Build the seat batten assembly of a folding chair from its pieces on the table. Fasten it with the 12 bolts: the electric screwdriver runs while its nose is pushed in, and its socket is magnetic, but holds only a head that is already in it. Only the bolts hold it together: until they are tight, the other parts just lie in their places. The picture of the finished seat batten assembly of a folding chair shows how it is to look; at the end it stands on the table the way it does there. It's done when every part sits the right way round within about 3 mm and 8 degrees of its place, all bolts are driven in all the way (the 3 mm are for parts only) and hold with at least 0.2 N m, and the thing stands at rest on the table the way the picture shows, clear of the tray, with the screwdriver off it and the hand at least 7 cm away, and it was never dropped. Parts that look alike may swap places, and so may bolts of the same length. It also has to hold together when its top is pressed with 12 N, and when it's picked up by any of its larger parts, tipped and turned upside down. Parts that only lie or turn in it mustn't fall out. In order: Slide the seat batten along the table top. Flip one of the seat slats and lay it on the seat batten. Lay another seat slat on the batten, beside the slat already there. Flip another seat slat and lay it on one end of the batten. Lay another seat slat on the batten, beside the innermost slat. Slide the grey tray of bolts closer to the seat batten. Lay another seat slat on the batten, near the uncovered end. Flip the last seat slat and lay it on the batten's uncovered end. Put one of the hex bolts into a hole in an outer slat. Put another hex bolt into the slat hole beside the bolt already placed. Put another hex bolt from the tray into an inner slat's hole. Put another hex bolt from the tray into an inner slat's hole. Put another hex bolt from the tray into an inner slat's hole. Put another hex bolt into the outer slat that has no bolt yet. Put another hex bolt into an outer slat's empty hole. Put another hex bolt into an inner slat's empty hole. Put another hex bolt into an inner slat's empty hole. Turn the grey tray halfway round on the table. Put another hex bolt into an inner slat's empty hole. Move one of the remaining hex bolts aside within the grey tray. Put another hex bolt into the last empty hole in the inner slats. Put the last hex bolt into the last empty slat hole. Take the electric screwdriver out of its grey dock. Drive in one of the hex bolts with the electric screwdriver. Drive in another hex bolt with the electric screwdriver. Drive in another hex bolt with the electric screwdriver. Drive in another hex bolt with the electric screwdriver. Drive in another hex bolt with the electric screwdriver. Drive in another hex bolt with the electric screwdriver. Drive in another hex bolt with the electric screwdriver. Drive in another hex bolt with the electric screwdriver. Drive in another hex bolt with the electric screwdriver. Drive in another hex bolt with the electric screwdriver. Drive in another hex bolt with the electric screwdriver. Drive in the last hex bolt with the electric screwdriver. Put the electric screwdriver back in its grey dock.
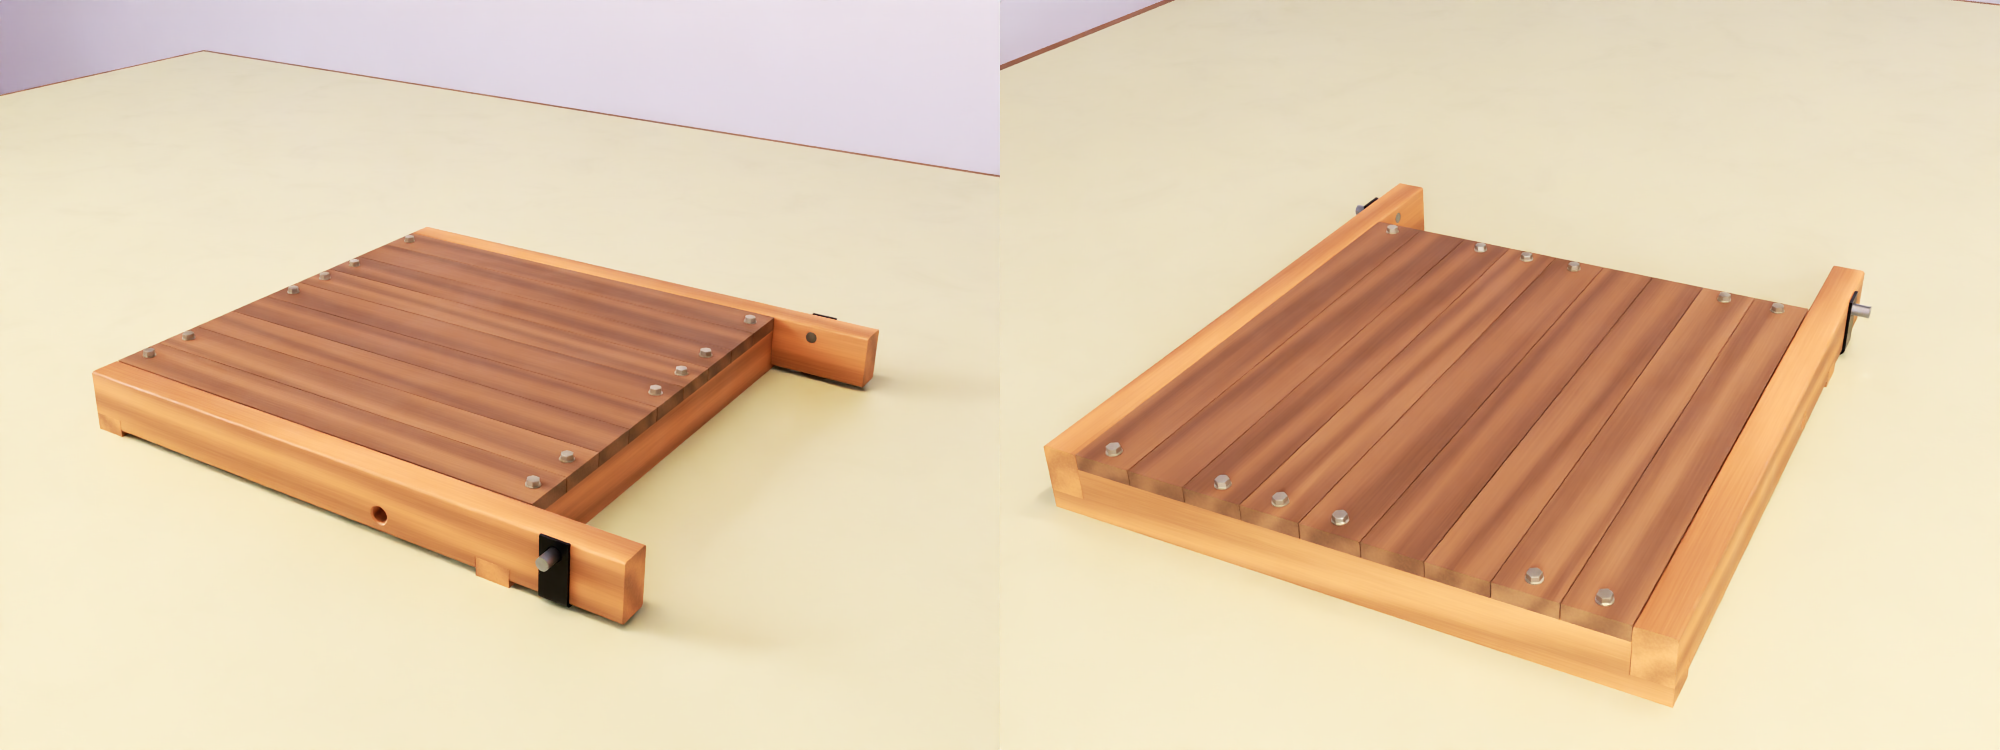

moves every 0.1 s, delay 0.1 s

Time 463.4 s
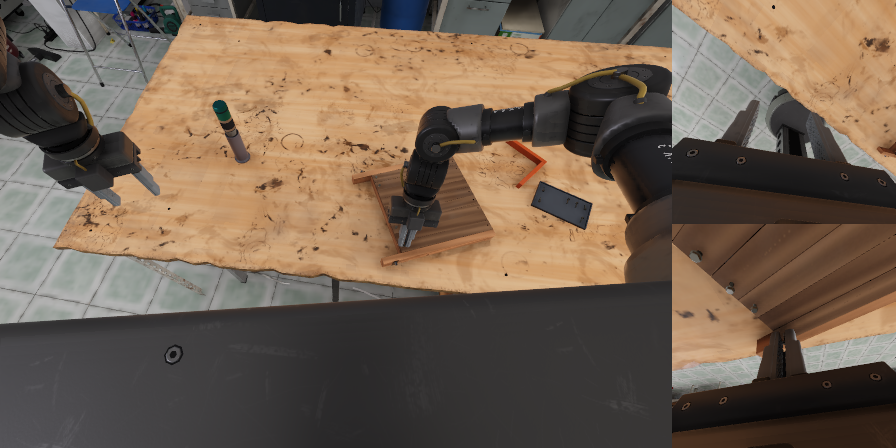C565 R542671316494592462599502488006e595575326 L406618319500600500595500532060e357536288

hold
R501501500
R501502500
R501503500
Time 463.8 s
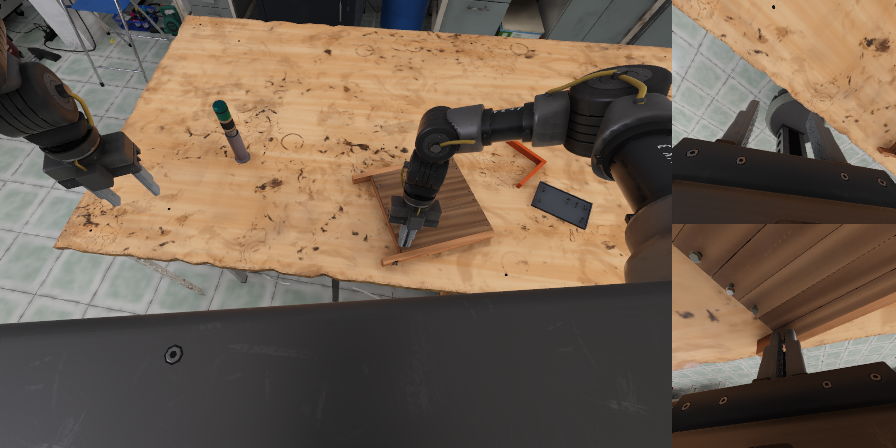C565 R542672316494592462599502488006e595575326 L406618319500600500595500532060e357536288

hold
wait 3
R501501500500500500515
R501501500500500500507
hold
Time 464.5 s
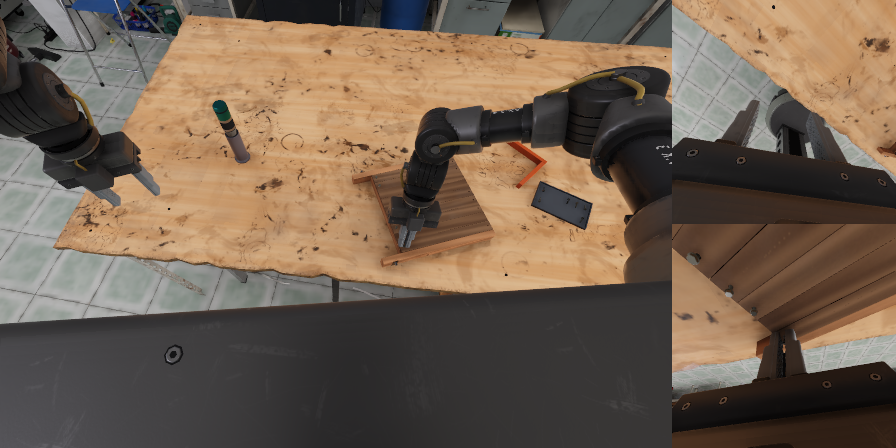C565 R542672316494592462599502488006e595575326 L406618319500600500595500532060e357536288

hold
hold
R499499500
hold
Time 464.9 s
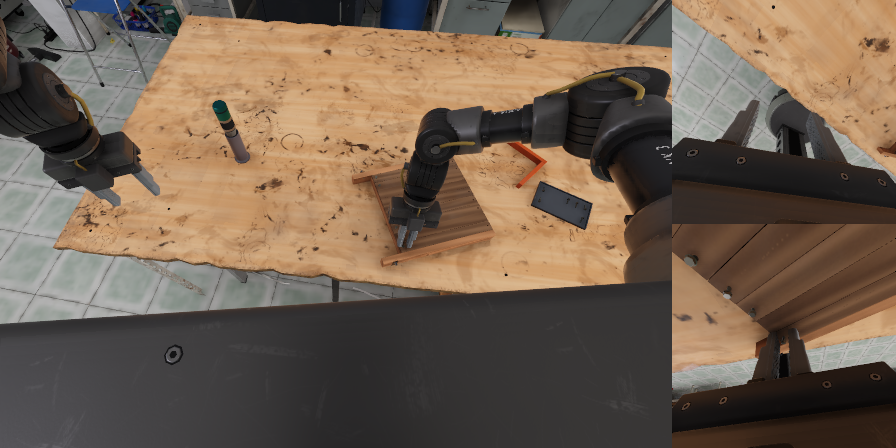C565 R542673316494592462599502488013e595575326 L406618319500600500595500532060e357536288

hold
hold
hold
hold
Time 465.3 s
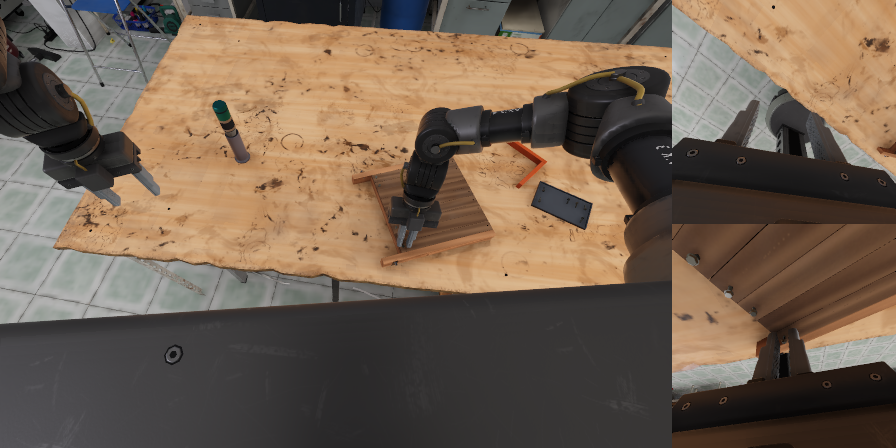C565 R542672316494592462599502488013e595575326 L406618319500600500595500532060e357536288

hold
hold
hold
hold
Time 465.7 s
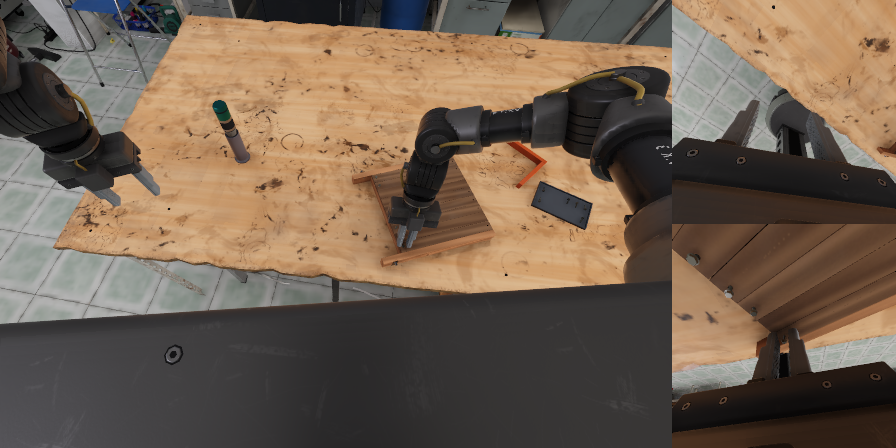C565 R542672316494592462599502488013e595575326 L406618319500600500595500532060e357536288

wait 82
R500498500
R501495501
R506491502502501500500
R513488504505502501500
R523485508509503502500
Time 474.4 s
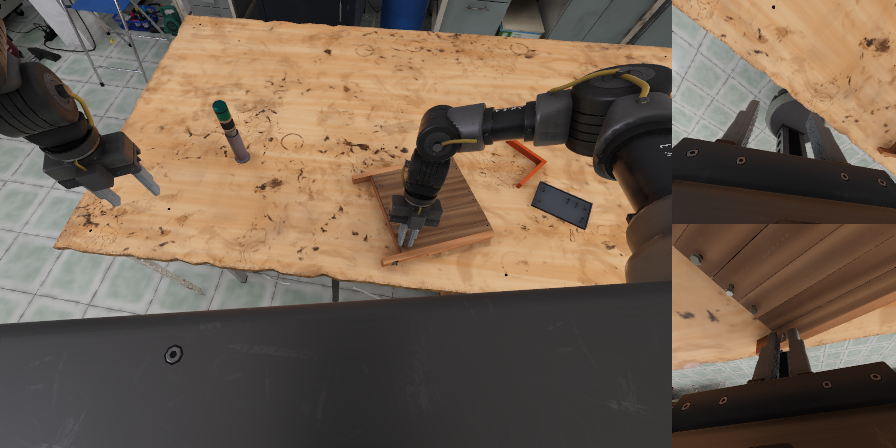C565 R543671316494593463599502488013e597574326 L406618319500600500595500532060e357536288

R530485512512504503500
R538487516515505504500
R545490518518506505500e557484466
R550492520519506505500
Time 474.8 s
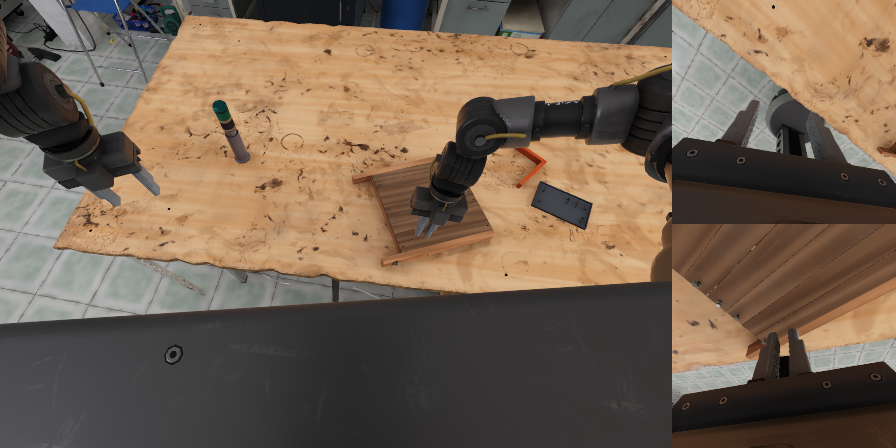C565 R557664322488598483598509482013e620566315 L406618319500600500595500532060e357536288

R552493520519506505500
R550495520520507505500
R548498517520507504500
R549501516519507501500
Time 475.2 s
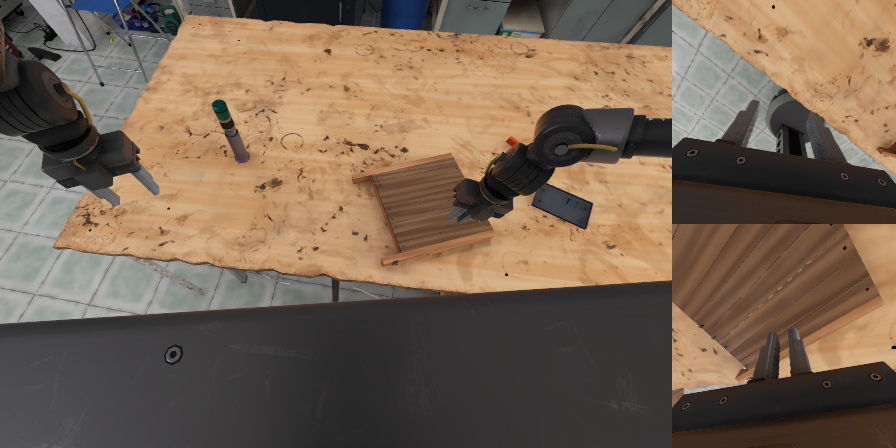C565 R578661330481597512595522477013e641563293 L406617319500600500595500532060e356535288

R551502517518508497500
R553504518517510493500e518497467
R553507519516511490500
R553508519515512487500
